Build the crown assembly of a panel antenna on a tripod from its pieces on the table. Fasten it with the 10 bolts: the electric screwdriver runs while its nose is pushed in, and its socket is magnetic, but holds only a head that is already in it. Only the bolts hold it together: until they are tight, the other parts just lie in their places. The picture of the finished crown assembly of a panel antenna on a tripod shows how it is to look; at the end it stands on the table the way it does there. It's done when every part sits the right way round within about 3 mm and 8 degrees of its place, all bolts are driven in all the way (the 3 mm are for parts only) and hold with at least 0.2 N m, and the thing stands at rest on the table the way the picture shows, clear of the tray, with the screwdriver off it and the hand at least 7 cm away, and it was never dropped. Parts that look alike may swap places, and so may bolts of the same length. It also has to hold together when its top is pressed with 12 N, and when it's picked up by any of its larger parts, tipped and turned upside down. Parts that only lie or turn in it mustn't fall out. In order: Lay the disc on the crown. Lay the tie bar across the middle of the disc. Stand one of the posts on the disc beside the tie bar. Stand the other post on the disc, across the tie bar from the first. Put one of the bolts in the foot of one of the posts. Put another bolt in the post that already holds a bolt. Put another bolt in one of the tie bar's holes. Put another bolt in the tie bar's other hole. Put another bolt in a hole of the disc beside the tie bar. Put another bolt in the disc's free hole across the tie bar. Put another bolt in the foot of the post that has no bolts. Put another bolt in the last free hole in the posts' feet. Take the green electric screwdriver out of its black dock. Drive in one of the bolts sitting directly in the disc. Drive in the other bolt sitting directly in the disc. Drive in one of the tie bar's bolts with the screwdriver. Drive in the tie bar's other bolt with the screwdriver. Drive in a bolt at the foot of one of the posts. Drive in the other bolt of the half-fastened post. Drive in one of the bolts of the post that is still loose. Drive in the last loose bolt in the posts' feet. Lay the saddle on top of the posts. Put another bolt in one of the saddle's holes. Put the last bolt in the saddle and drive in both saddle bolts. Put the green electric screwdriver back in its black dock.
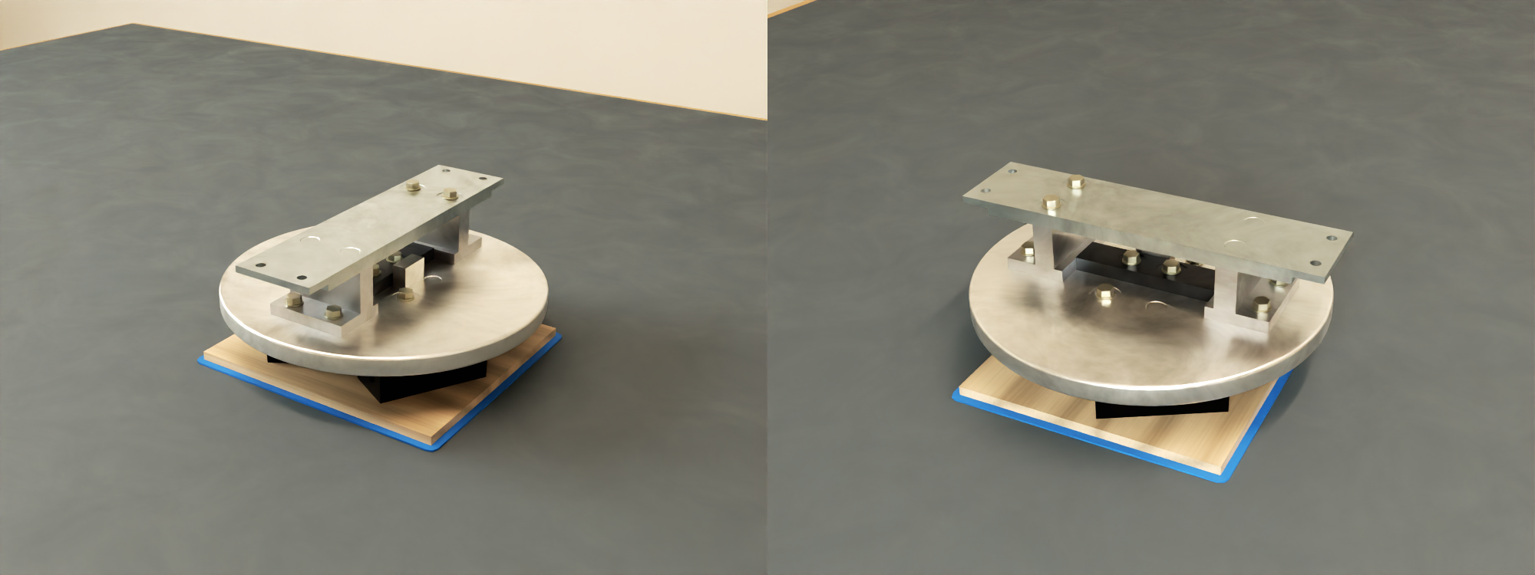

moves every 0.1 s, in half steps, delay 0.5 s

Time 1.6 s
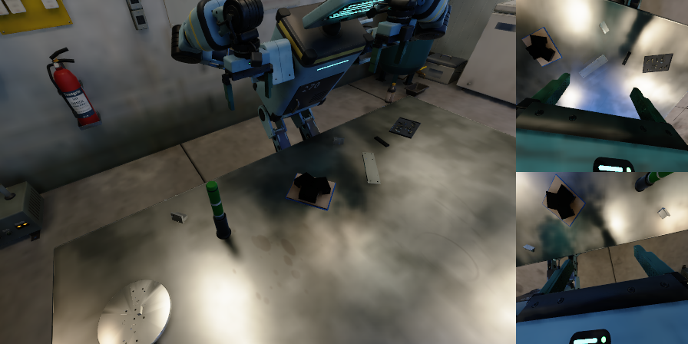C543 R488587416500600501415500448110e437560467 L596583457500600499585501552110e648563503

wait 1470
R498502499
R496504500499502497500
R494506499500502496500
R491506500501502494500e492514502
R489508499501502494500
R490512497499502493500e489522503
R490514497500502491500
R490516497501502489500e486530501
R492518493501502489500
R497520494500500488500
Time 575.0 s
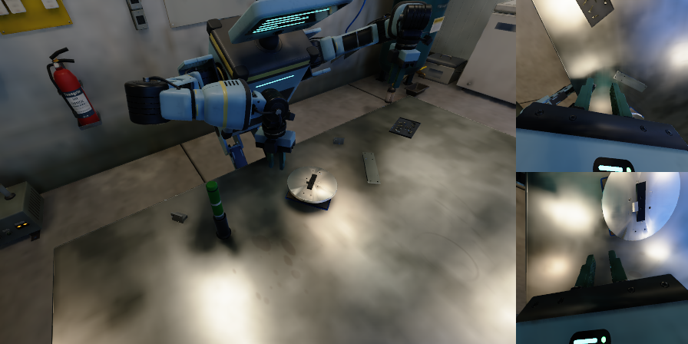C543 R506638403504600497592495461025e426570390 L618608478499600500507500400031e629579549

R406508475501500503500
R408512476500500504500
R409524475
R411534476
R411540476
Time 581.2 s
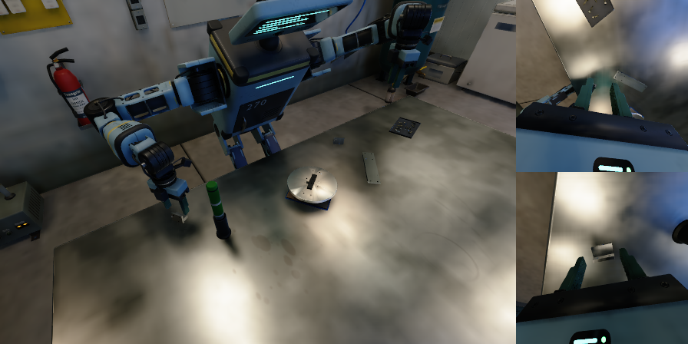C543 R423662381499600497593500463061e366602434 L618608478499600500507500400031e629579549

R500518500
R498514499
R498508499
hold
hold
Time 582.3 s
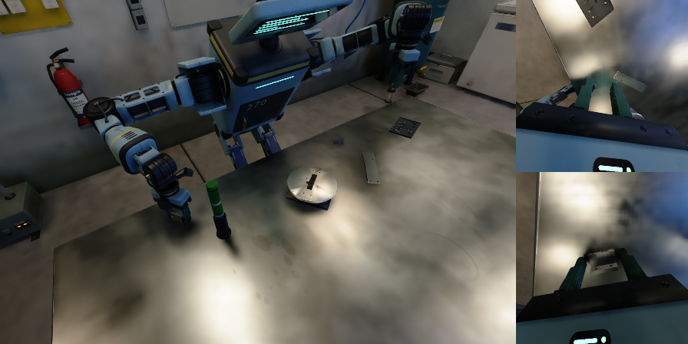C543 R422671380499600497593500463061e366601432 L618608478499600500507500400031e629579549

R500500500500500500490
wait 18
R500494500 L492498493497504501500
R502486501 L482496488495510504500
R503472502 L466490474491518511500
R504460505 L452486459487528516500
R517450507502502497500 L436482446480536519500
R531444510504504493500 L424478435474542522497
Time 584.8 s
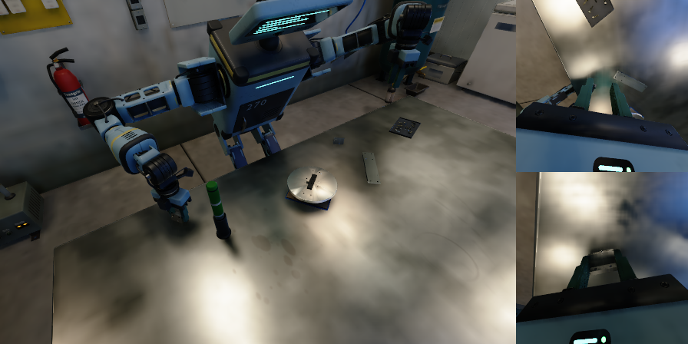C543 R422671380499600497593500463043e366601432 L618608478499600500507500400031e629579549

R551442515506506490500e508500482 L417480431470546522507e501490466
R571444521508506486500 L413482429465548522500
R582444525510508485500 L412486428462546520500
R587442528511510483500 L412492428460544519500
R588444526512510482500 L413502429457544515500
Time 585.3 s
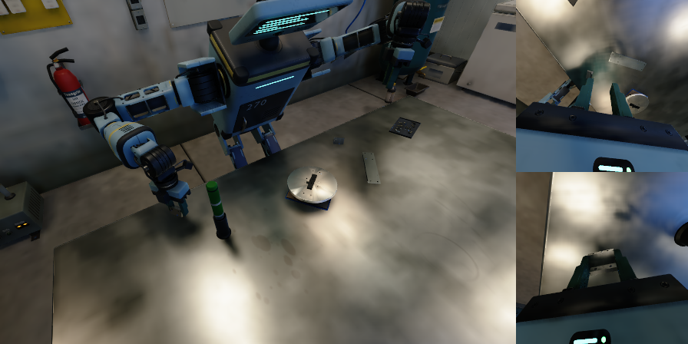C543 R424663381500600497593499462043e366601433 L607605469487599491487489401031e630578544

R589446524512508482500 L415508430456542514500e502518463
R591448525512508482500e531472456 L418514434455536512500
R593450526512510482500 L420518438457532511500
R594454529512510482500 L430520445463526509500
R595458530512510482500e538470460 L440526451471518507500
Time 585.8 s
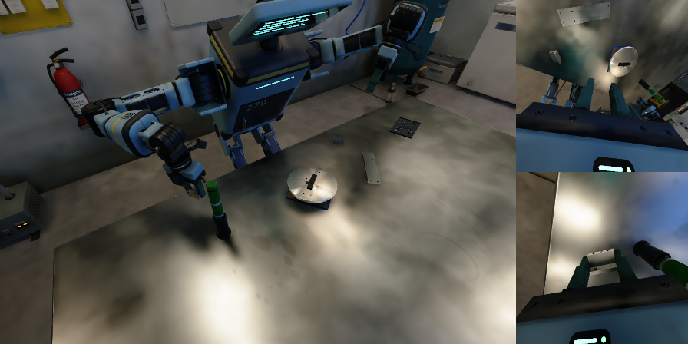C543 R443647387512599504589491455043e370598424 L584600449461588472453455424028e630578533

R595456530515510481500 L450528459482510504500e496524457
R597454531515510481500e546466462 L458534468490506501500
R597458531515510481500 L468534475
R600456530515510481500 L476526482
R601462528515508481500e558472466 L484520487
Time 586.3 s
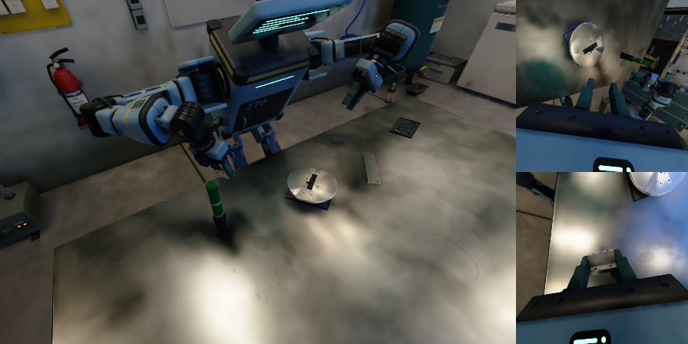C543 R468633394529595513582482446043e380591412 L562604432441569458440428465028e631583521

R601466528515508481500 L489514491e497498489
R602470527517510482500 L493506496
R602474527517510482500
R601480528517508482500
R596480528514508483500
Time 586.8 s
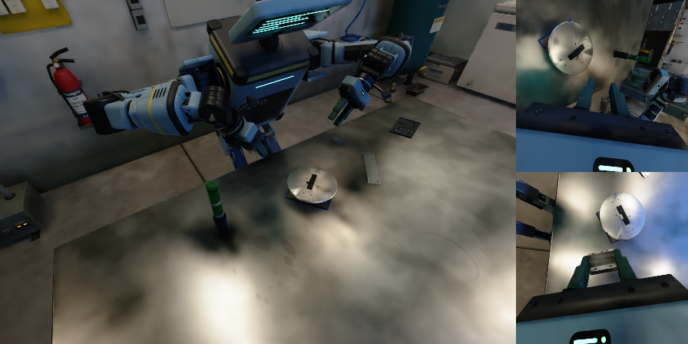C543 R494621403546586522574478436043e393583401 L551612424438564455439424475028e629587511

R586490527512506486500e563492480
R575502526510504490500
R561516522507504492500
R549526518503502495500
R535530515e538500494
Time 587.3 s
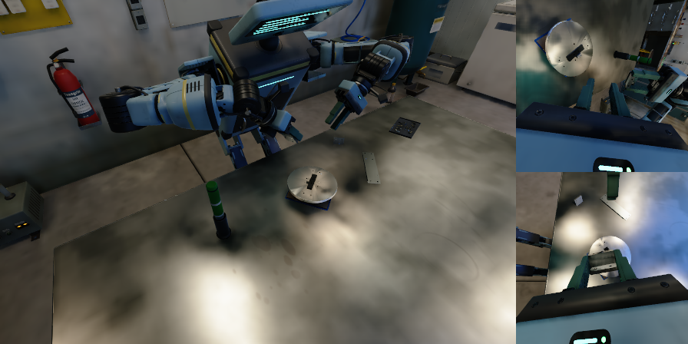C543 R522613411560574531565478427043e411577392 L549614422438564455439424475028e629587509

R527528513
R518520508
R513510505
R506504501
R502502501
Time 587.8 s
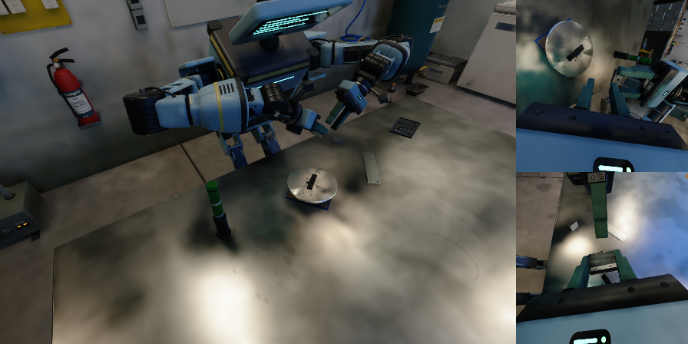C543 R541615418567566534560479423043e427576388 L549614422438564455439424475028e629587510

hold
hold
hold
hold
hold
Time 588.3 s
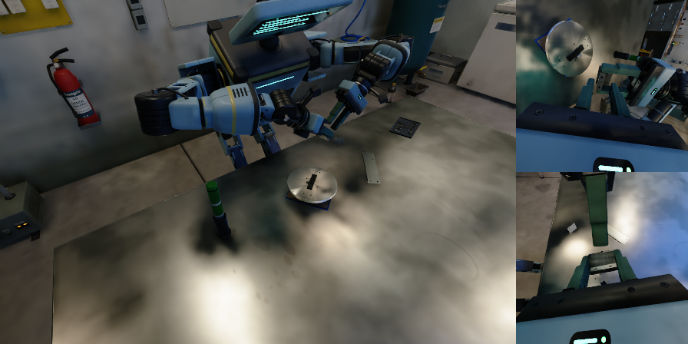C543 R546619420567565534560478423043e433576387 L549614422438564455439424475028e629587510

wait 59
L500502500
L496506495499500502500
L490512492498500503500
L484516491497502505500
L483520490497502505500
L483518489
L487514491
L490510492
L494506494
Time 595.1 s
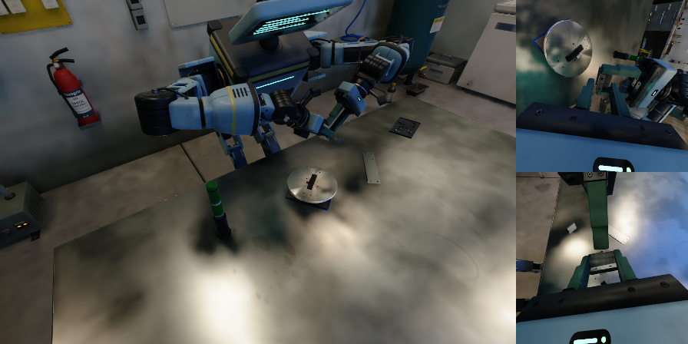C543 R546619420567565534560478423043e433576387 L548615422437563455440423476028e628588509

hold
hold
L500500500500500500472
hold
hold
